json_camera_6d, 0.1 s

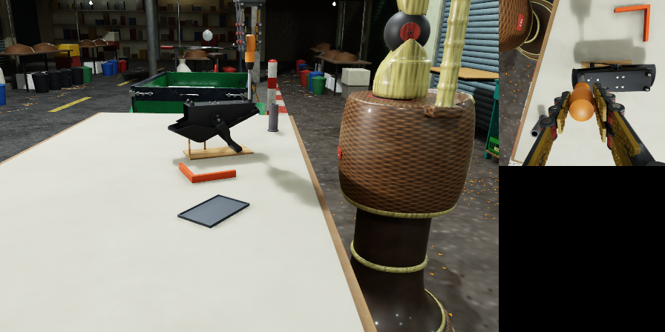R 1 -388 1309, 1 95 31, -92 13 -36, 36. Base. Camera 400, 1 -95 -31
{"arm": {"position": [0.001, -0.388, 1.309], "rotation": [0.381, 0.285, -0.879, -0.924, 0.126, -0.360], "gripper": 0.036}, "base": [0.000, 0.000, 0.000]}

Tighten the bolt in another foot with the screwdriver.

{"arm": {"position": [0.001, -0.387, 1.309], "rotation": [0.381, 0.288, -0.878, -0.924, 0.117, -0.363], "gripper": 0.020}, "base": [0.000, 0.000, 0.000]}
